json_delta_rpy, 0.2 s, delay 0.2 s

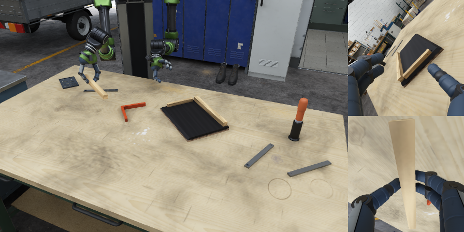R 579 -366 139, 28 -7 -96, -30 94 -16, 16, tips 0 -14 145, 12 19 146, -12 19 146. L 604 25 135, 98 9 -15, -7 -59 -81, 72, tips 0 45 145, 12 -44 146, -12 -44 147. Base. Camera 2001 -327 764, -81 24 -53, 28 96 0

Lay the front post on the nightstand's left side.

{"right": {"position": {"x": 5.8, "y": 33.7, "z": 5.6}, "rotation": {"roll": -0.5, "pitch": -0.2, "yaw": 5.9}, "grip": 0.01}, "left": {"position": {"x": -1.7, "y": -9.4, "z": 2.5}, "rotation": {"roll": 4.5, "pitch": -4.6, "yaw": -4.9}}}
